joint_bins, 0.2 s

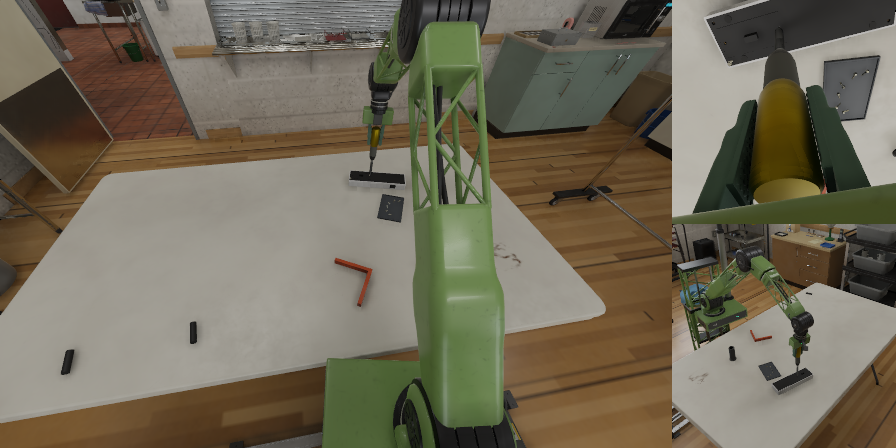R joints -4 46 79 1 64 8, 955 73 199, -14 2 -99, -8 -100 -1, 34. Torso joints 587. Base. Head 2 48. Camera 19 197 747, 67 2 -74, 3 -100 0

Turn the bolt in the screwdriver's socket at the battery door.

128 128 128 128 128 128 0 128 128 128 128 128 128
